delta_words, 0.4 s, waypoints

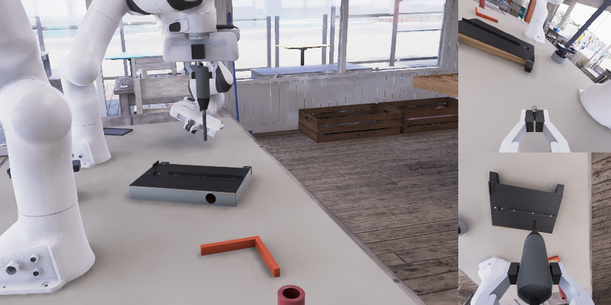R -78 147 1147, 0 100 1, 100 0 -10, 38. L -162 389 1516, -35 23 -91, -87 -43 23, 2. Camera 486, -1 31 95, 100 4 0

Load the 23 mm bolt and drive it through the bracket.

R left 57 up 8 away 104 tipaway 1 ccw 7 close 38 L left 3 up 10 near 114 tipnear 15 cw 18 tipright 10 open 2
